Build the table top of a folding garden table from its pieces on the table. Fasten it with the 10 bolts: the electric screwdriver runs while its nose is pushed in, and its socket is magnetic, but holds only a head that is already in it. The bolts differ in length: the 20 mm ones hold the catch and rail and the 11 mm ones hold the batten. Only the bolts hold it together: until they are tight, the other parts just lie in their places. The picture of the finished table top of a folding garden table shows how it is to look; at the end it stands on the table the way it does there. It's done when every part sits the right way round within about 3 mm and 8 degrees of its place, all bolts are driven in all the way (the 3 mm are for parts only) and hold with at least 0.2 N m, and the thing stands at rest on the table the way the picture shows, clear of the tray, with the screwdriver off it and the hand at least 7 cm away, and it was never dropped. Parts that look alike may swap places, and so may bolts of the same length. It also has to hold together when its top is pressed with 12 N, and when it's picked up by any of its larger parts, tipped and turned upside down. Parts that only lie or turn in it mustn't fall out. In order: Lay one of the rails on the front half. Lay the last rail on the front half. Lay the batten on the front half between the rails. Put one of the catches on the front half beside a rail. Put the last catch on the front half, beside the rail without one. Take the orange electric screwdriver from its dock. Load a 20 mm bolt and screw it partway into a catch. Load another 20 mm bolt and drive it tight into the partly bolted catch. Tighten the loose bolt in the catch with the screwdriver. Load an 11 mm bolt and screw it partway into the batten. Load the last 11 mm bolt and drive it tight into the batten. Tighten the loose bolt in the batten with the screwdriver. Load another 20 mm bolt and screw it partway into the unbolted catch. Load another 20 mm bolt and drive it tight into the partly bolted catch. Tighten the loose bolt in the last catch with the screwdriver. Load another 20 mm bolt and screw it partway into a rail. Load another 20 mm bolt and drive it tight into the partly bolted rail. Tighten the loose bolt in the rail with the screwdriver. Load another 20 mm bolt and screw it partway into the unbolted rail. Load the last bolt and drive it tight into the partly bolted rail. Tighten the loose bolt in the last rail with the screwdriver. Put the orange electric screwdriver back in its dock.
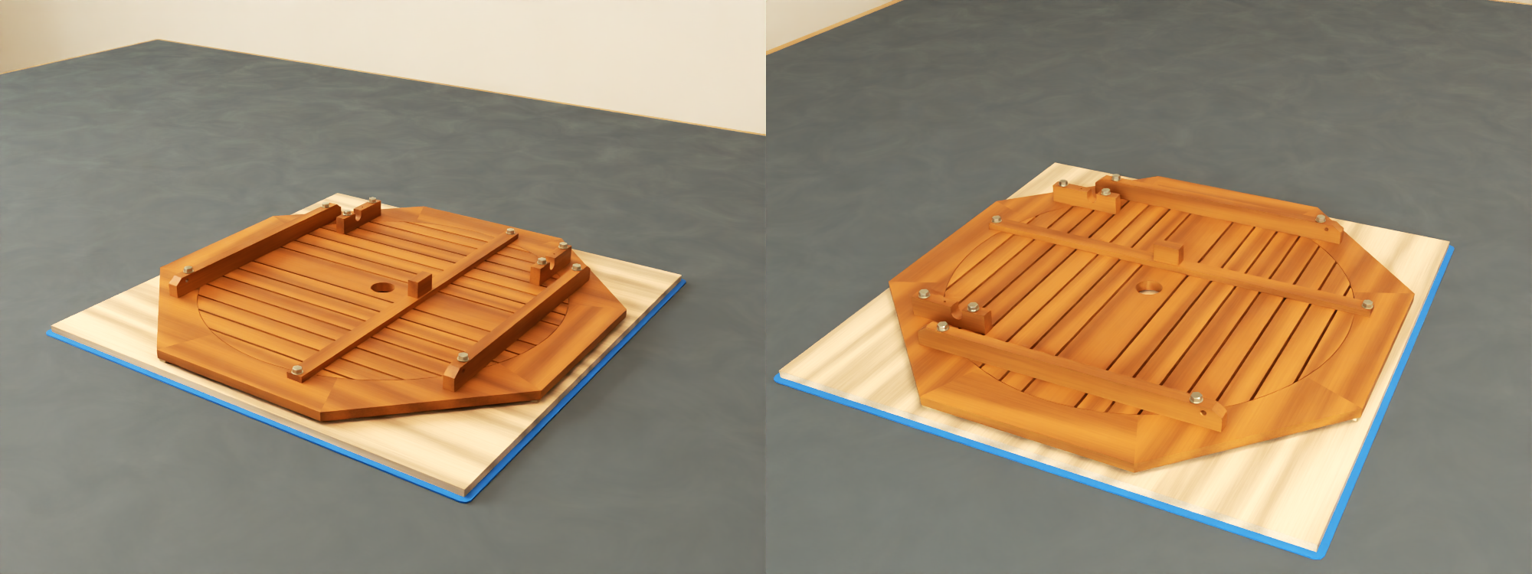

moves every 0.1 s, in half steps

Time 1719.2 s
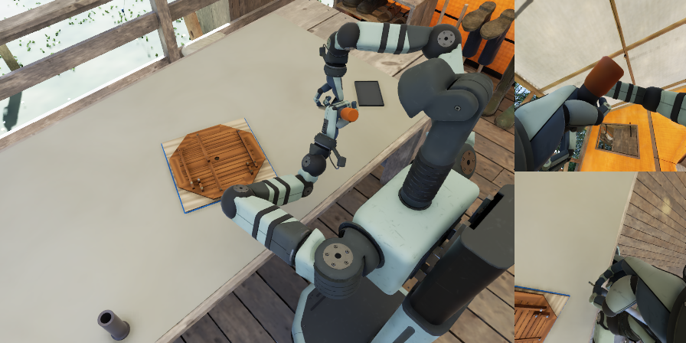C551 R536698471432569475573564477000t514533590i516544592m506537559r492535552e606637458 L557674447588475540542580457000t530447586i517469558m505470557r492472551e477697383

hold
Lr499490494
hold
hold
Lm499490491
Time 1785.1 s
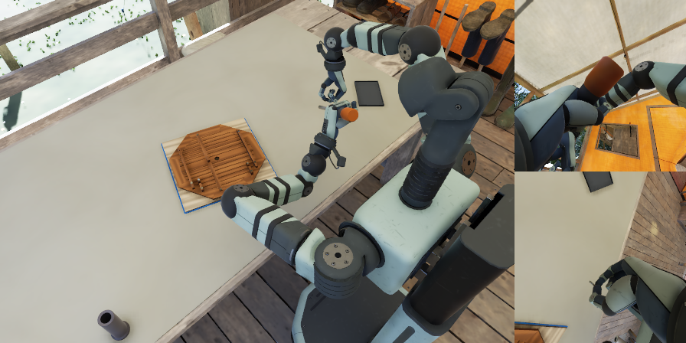C551 R543707488444577471582556489000t514533591i516544592m506537559r492535552e587629446 L557674447588475540542580457000t530447586i517469558m504470557r492472551e477697383

R540520535511484509500
R534518533512480504500
R529516528512478498500
R527516526513478496500
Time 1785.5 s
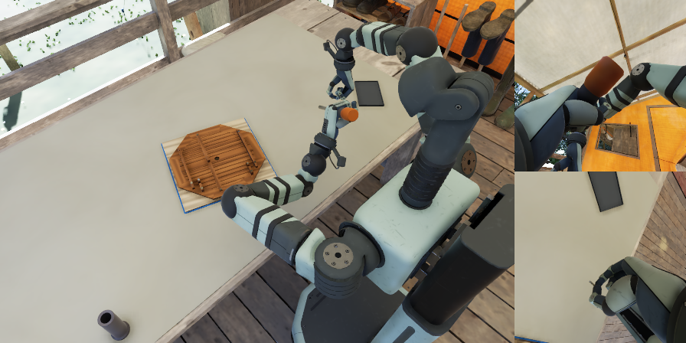C551 R551711496444576468579561506000t514533591i516544592m506537559r492535552e585631446 L557674447588475540542580457000t530447586i517469558m505470557r492472551e477697383

R527514524513478496500
R527512522513478496500e466518498
R527512522513478494500 Lr500491494
R527514524513478494500
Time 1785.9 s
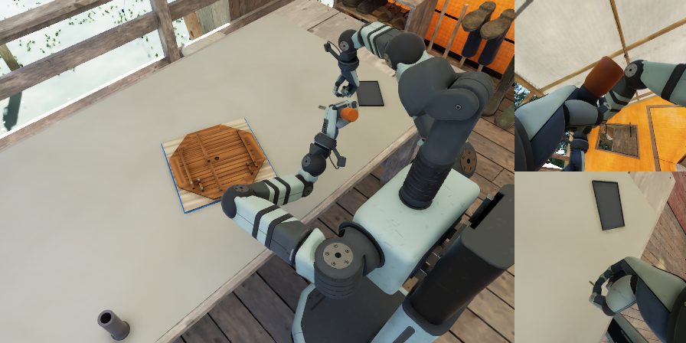C551 R557715502452581467579557525000t514533591i516544592m506537559r492535552e578634446 L557674447588475540542580457000t530447586i517469558m505470557r492472551e477697383

R527514526513480496500
R527514524513480496500
R527514524513478494500
R527514524513478494500
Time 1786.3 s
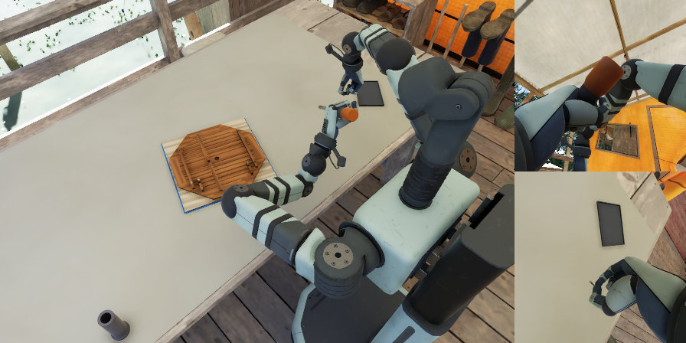C551 R564718508461586467575551542000t514533591i516544592m506537559r492535552e573637446 L557674447588475540542580457000t530447586i517469558m505470557r492472551e477697383

R527514524513478496500 Li501492490
R529514524513478496500
R529516522513478496500
R527514522513478496500
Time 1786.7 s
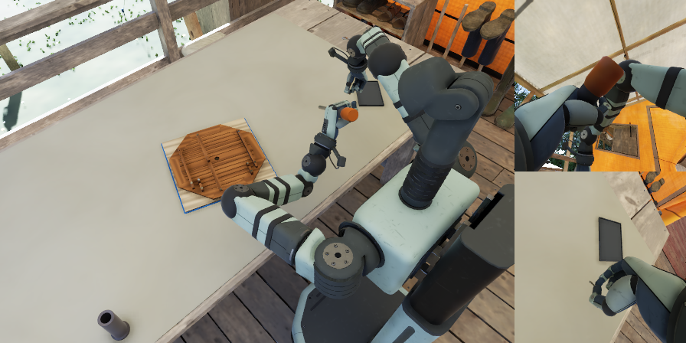C551 R570722514469590469568543558000t514533590i516544592m506537559r492535552e570641446 L557674447588475540542580457000t530447586i517469558m505470557r492471551e477697383

R525514521513480496500 Lm499490492
R527514522513480494500
R527514522513478494500
R525512523513478496500
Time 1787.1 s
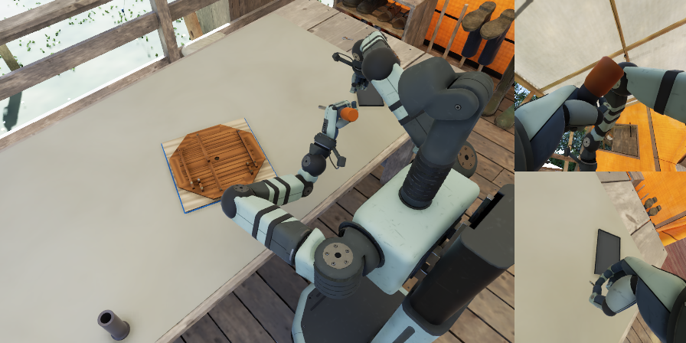C551 R576726519478594473559535572000t514533590i516544592m506537559r492535552e567644447 L557674447588475540542580457000t530447586i517469558m504470557r492471552e477697383

R525510525513478496500
R527512524513478496500
R527512524513478496500 Lm501491491r499491493
R527514524513480496500
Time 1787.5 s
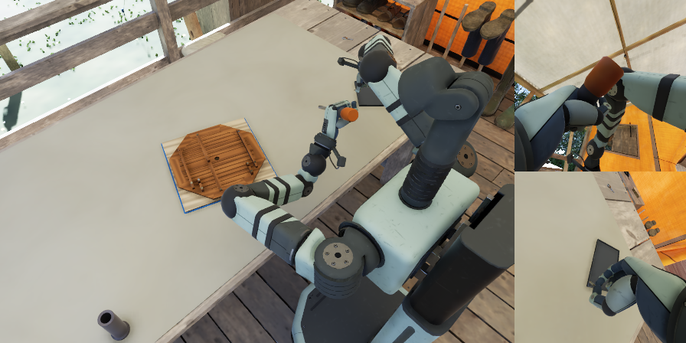C551 R582729525485596479547526584000t514533590i516544592m506537559r492535552e567648450 L557674447588475540542580457000t530447586i517469558m504470557r492471551e477697383

R527516524513480494500
R529516522513478494500
R529516522513478496500e501526520
R527516522513478496500
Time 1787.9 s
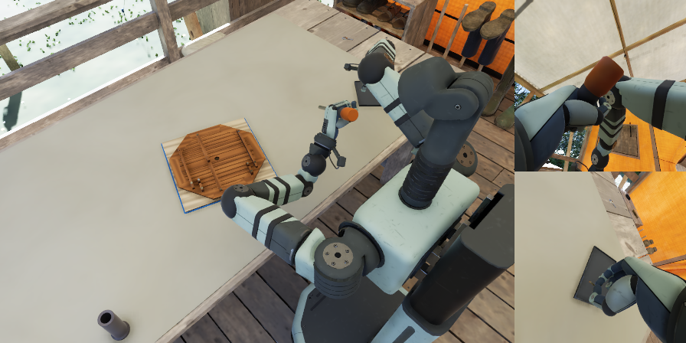C551 R588733531492599486534516593000t514533590i516544592m506537559r492535552e567652453 L557674447588475540542580457000t530447586i517469558m505470557r492472551e477697383

R525514521513478496500
R527514522513480496500
R529514522513480496500
R527516522513478496500
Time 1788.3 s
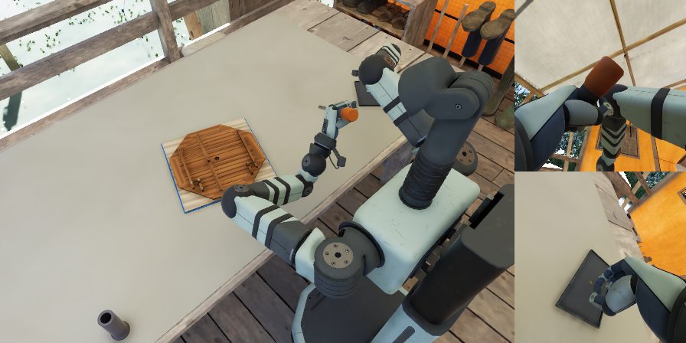C551 R594736536496600493521508597000t514533590i516544592m506537559r492535552e570656458 L557674447588475540542580457000t530447586i517469558m505470557r492472551e477697383

R524520519511480495500
R518526514508486497500
R511526509506490499500
R506522503
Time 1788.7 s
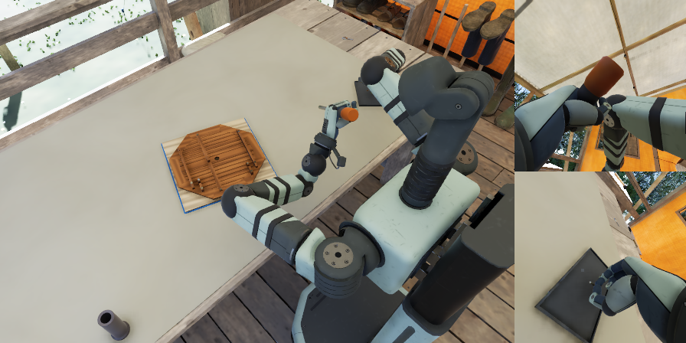C551 R599742541500600499507501600000t514533590i516544592m506537559r492535552e572661462 L557674447588475540542580457000t530447586i517469558m505470557r492472551e477697383

R502518500502498498500
R500516498
R500514498
R501512496 Lm499491491
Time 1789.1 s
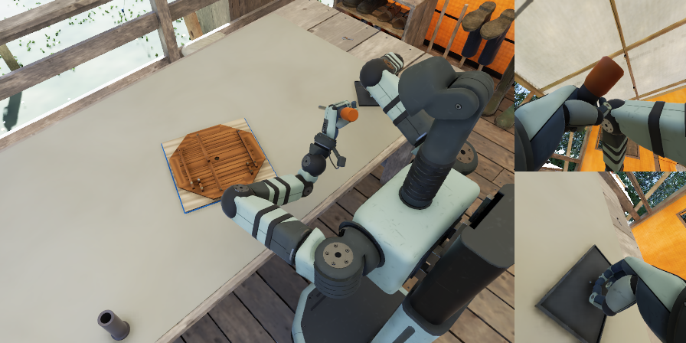C551 R599746541501600500506500600000t514533590i516544592m506537559r492535552e572663463 L557674447588475540542580457000t530447586i517469558m505470557r492472551e477697383

R499508496
R499504496
hold
hold
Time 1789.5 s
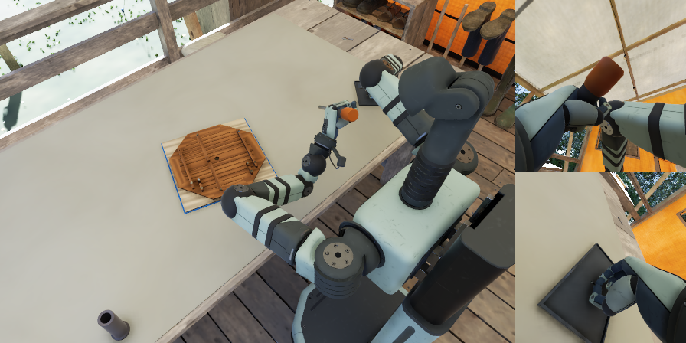C551 R599748541501600500506499600000t514533590i516544592m506537559r492535552e572664463 L557674447588475540542580457000t530447586i517469558m504470557r492472551e477697383

hold
R500498498 Lm501490491
hold
hold
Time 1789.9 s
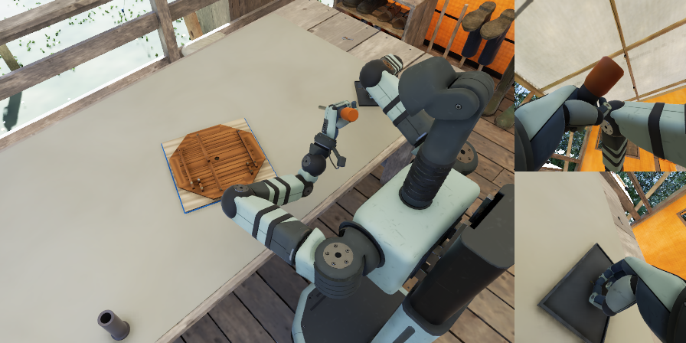C551 R599748541500600500506500600000t514533590i516544592m506537559r492535552e572664463 L557674447588475540542580457000t530447586i517469558m505470557r492472551e477697383

hold
hold
hold
Ri500499500
Rt500501500
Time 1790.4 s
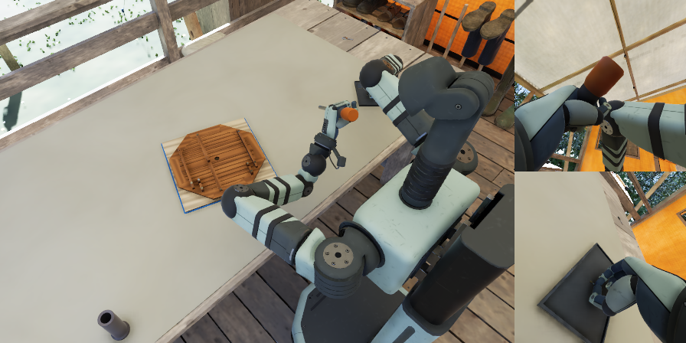C551 R599748541500600500506500600000t514533590i516544592m506537559r492535552e572664463 L557674447588475540542580457000t530447586i517469558m505470557r492472551e477697383

Rt500499500i500501500
hold
Rt500498500i500502500
Rt500498500
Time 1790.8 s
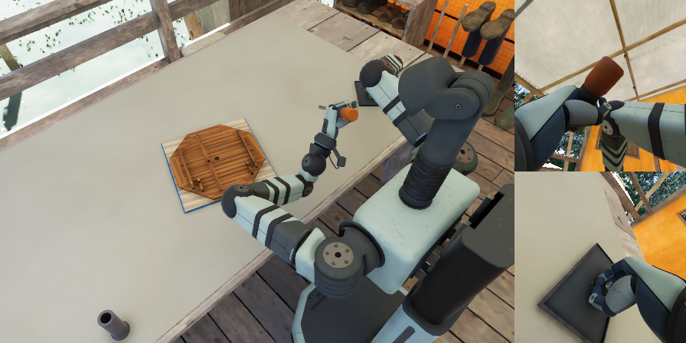C551 R599748541500600500506500600000t514532590i516545592m506537559r492535552e572664463 L557674447588475540542580457000t530447586i517469558m505470557r492472551e477697383

Rt500496500i499504500
Rt500494500i499507500m500500502r500499502
Rt500496500r500499503 Lm499490492
hold
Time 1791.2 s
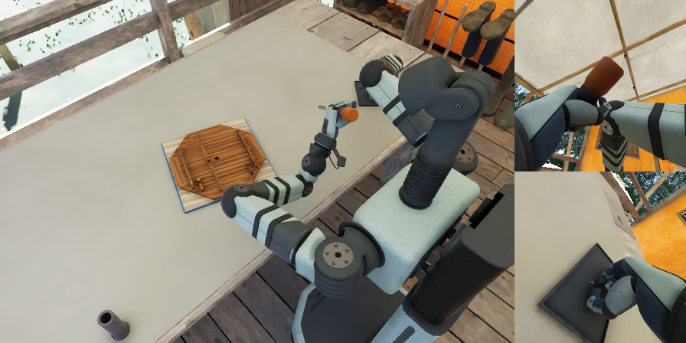C551 R599748541501600500506500600005t514527590i515552592m506537561r492534555e572664463 L557674447588475540542580457000t530447586i517469558m504470557r492472551e477697383

Rm499500502
Rr500500501
Li501492489
Lr500490494
Lm501491491
hold
hold
Lr499491494
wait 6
Lr499491493
hold
hold
hold
hold
Li501492490
Lm499490491
hold
hold
hold
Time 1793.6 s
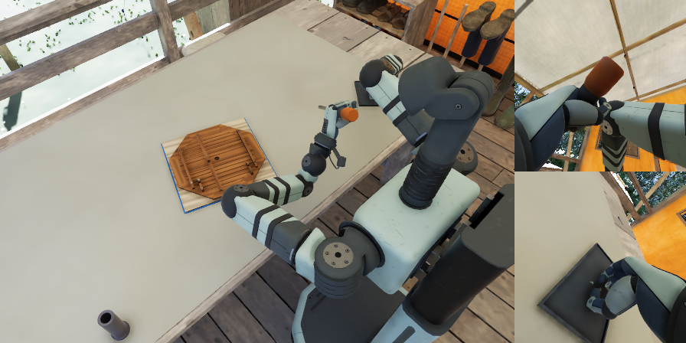C551 R599748541500600500506500600005t514526590i515552592m505537562r492534555e572664463 L557674447588475540542580457000t530447586i517469558m505470557r492472551e477697383

hold
hold
Lm501490491
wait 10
Lm500490492
hold
hold
hold
Li502492490r500490494
hold
hold
hold
hold
Lr499491494
Li501492490m500491491
hold
hold
hold
Lr499491493
hold
hold
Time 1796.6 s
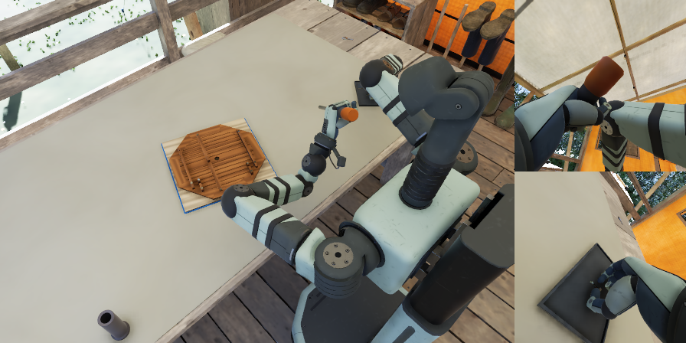C551 R599748541500600500506500600005t514526590i515552592m505537562r492534555e572664463 L557674447588475540542580457000t530447586i517469558m505470557r492471551e477697383

Lm499491491
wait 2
R500490498 Li501492489
R502482498 Lm500491491
R502480496500508500500
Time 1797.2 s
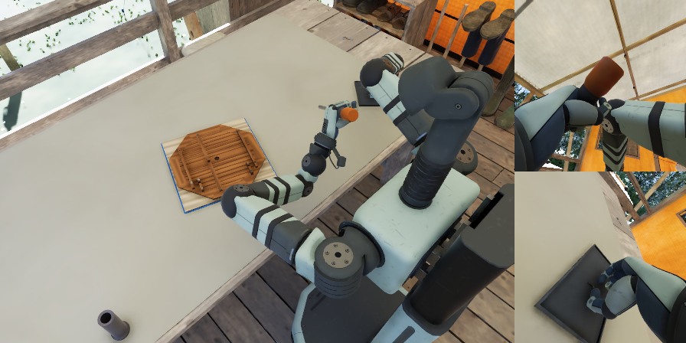C551 R599746541501600500507500600005t514526590i515552592m505537562r492534555e573663463 L557674447588475540542580457000t530447586i517469558m504470557r492472551e477697383

R502484496500514502500
R502490496500514502500
R502494496498512500500e492506497 Lm501491491
hold
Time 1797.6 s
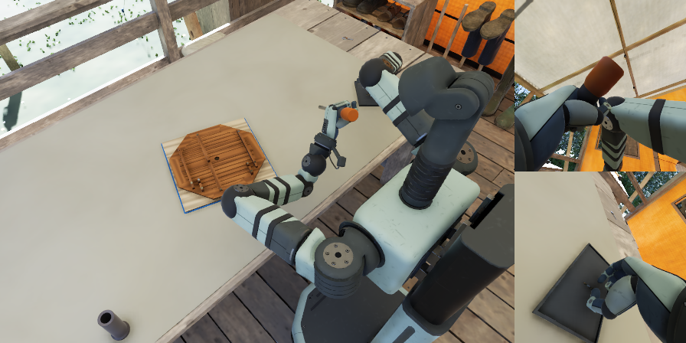C551 R600744541500600500516501599005t514526590i515552592m505537562r492534555e571662462 L557674447588475540542580457000t530447586i517469558m504470557r492472551e477697383

R501496496500502500500
R500496498 Li501492490
hold
hold
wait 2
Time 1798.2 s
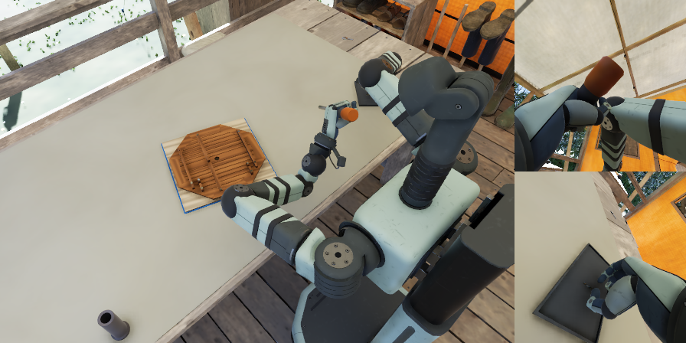C551 R600744541500600499517501599005t514526590i515552592m505537562r492534555e571662462 L557674447588475540542580457000t530447586i517469558m505470557r492472551e477697383

hold
hold
hold
hold
hold
hold
Lm500490492
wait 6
Lr499490494
Lm499491491
hold
hold
hold
hold
hold
Lm501491491
hold
hold
hold
Lr500491493
hold
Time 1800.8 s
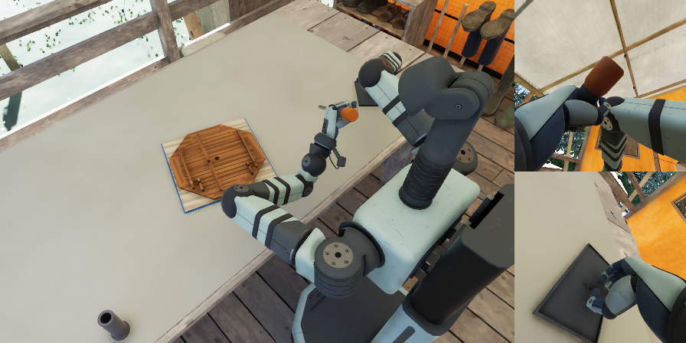C551 R600744541500600499517501599005t514526590i515552592m505537562r492534555e571662462 L557674447588475540542580457000t530447586i517469558m505470557r492471551e477697383

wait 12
Lr499491494
hold
hold
hold
hold
Lm499490492
hold
hold
hold
hold
Lm501491491
hold
hold
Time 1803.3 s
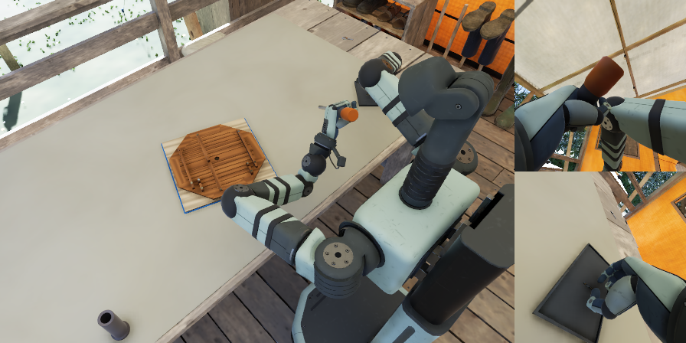C551 R600744541500600499517501599005t514526590i515552592m505537562r492534555e571662462 L557674447588475540542580457000t530447586i517469558m505470557r492471551e477697383

hold
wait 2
Re508492501
Re526470503
Re541456507
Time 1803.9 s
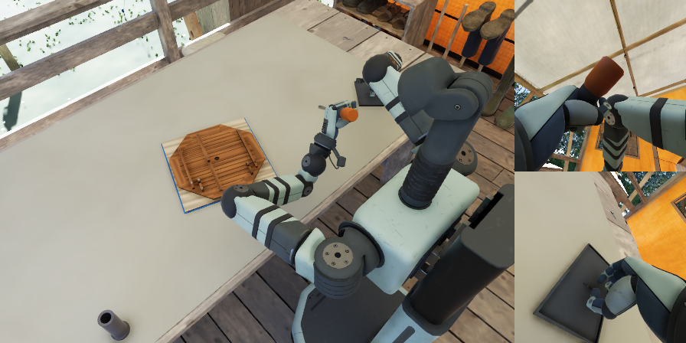C551 R600744541500600499517501599005t514526590i515552592m505537562r492534555e574659462 L557674447588475540542580457000t530447586i517469558m505470557r492471551e477697383

Re549456508
Re553462509 Lr499491493
Re558468507
Re561472508
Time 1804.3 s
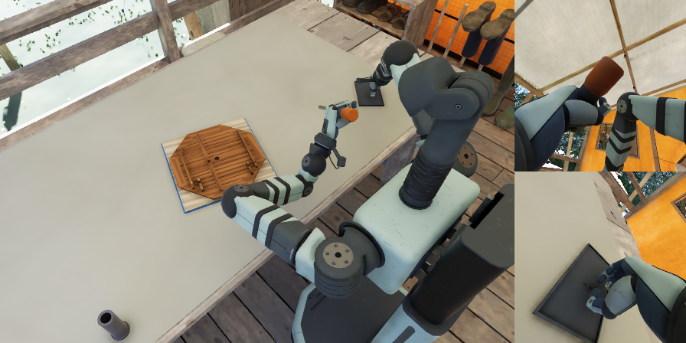C551 R600744541500600499517501599005t514526590i515552592m505537562r492534555e585650463 L557675447588475540542580457000t530447586i517469558m505470557r492472551e477697383

Re563480510
Re563486510
Re545494508
Li502492490
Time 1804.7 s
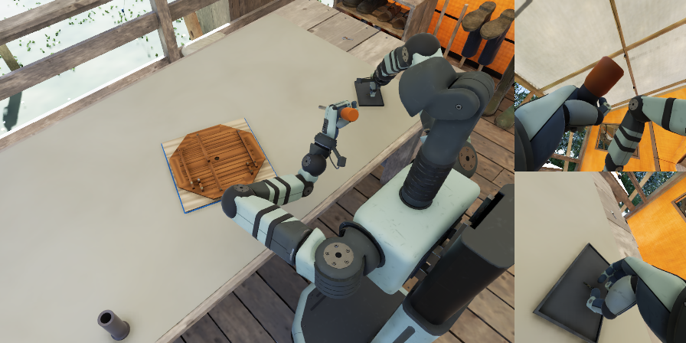C551 R600744541500600499517501599005t514526590i515552592m505537562r492534555e598646465 L558674447588475540542580457000t530447586i517469558m505470557r492472551e477697383

hold
hold
hold
Li501492490
hold
Lm499490491
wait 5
Lm501490491
hold
Lr500490494
Li501492490
hold
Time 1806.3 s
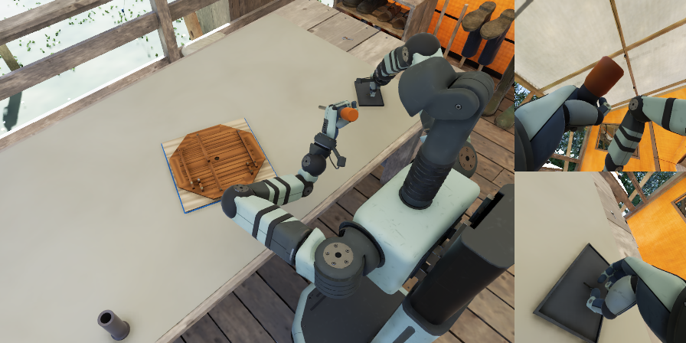C551 R600744541500600499517501599005t514526590i515552592m505537562r492534555e598646465 L557674447588475540542580457000t530447586i517469558m504470557r492471551e477697383

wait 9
Lm499491491
Lr499491493
hold
hold
hold
hold
Lm501490492
hold
hold
hold
hold
hold
R501498496500498500500t500501500i500499500
R498498498500496500500 Lm500491491
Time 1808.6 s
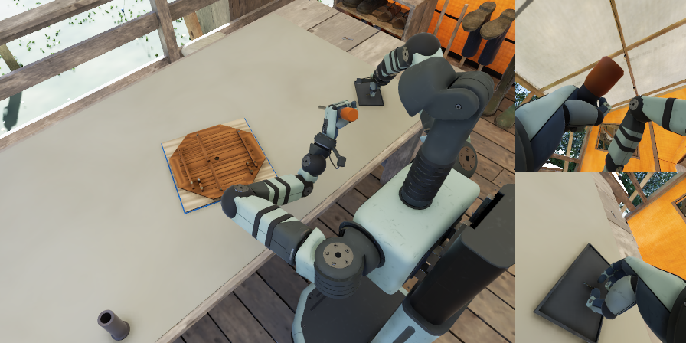C551 R600744541500600499516501599005t514527590i515552592m505537562r492534555e598646465 L557674447588475540542580457000t530447586i517469558m505470557r492472551e477697383

R496500498502492500500
R494504497502486500500
R492508497500484500500
R494508497500486498500
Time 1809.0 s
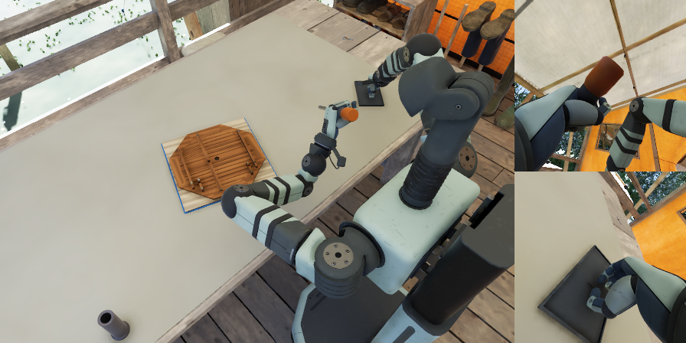C551 R598746541500600499506501600004t514527590i515552592m505537562r492534555e599647466 L557674447588475540542580457000t530447586i517469558m505470557r492472551e477697383

R496508498
R499506496502496500500
R499504496
R501500496500500500500
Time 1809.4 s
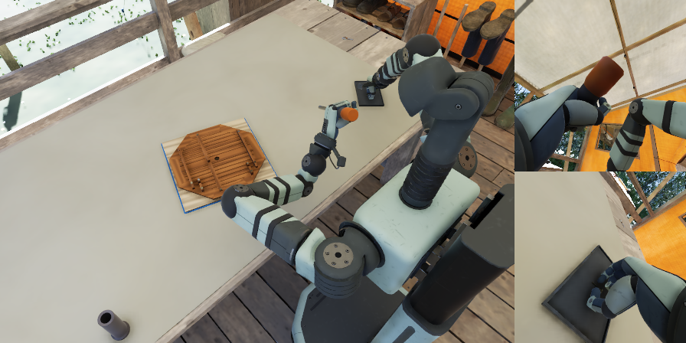C551 R598748540500600500503500600004t514527590i515552592m505537562r492534555e599648466 L557674447588475540542580457000t530447586i517469558m505470557r492472551e477697383

R500498498 Lr499491494
Lm499491491
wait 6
Lm501490491
hold
R498500498
hold
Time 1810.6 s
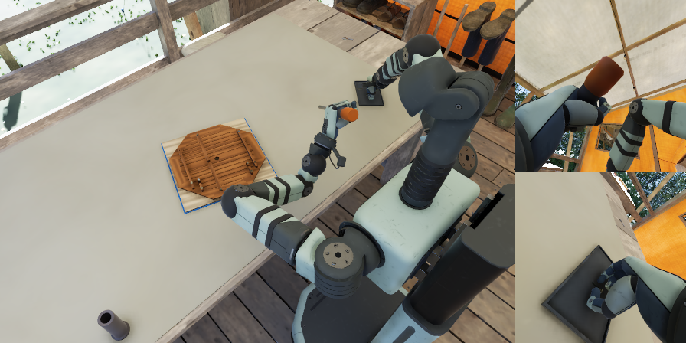C551 R598748541500600500504500600004t514527590i515552592m505537562r492534555e599648466 L557674447588475540542580457000t530447586i517469558m505470557r492471551e477697383

R500498498
hold
Rt500502500i500497500
R501498496t500504500i500495500
Ri500495500
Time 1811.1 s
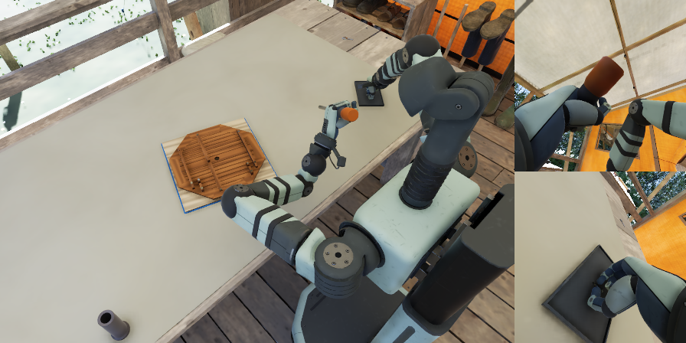C551 R598748541500600500504500600001t514529590i515550592m505537562r492534555e599648466 L557674447588475540542580457000t530447586i517469558m505470557r492471551e477697383

Rt501503500i501494500
Rt501503500i501495499
Rt500503500i501495499
Rt500503500
